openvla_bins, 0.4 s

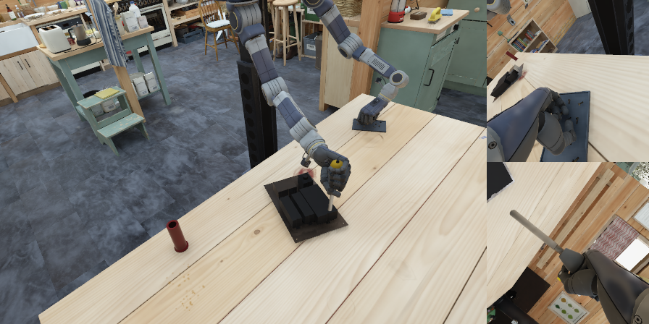R 239 83 782, -29 71 -64, 96 21 -20, 0, tips 36 65 102, 20 36 72, 6 34 71, -8 29 66, -21 29 65. L 590 -180 1395, 12 77 63, 96 -25 12, 3, tips 18 -34 106, 18 -61 108, 6 -43 74, -10 -40 66, -21 -39 60. Base. Camera 1562, -12 -77 -62

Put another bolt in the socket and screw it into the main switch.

128 128 128 128 128 128 0 128 128 128 128 128 128 128 127 128 128 128 128 128 128 128 128 134 132 128 128 128 10 128 128 128 128 128 128 128 128 128 128 128 128 128 128 128 128 128 128
